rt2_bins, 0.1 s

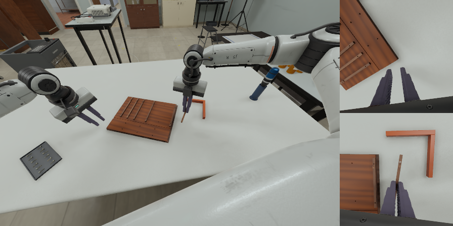R 472 -233 67, -1 0 -100, -65 -76 1, 6. L 549 180 65, 18 -11 -98, -51 84 -19, 21. Base. Head -20 50. Camera 143 -26 494, 60 -22 -77, -34 -94 0

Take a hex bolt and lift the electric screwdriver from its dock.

0 137 145 128 129 129 133 254 124 135 128 127 132 142 224 128 128 128 128 128
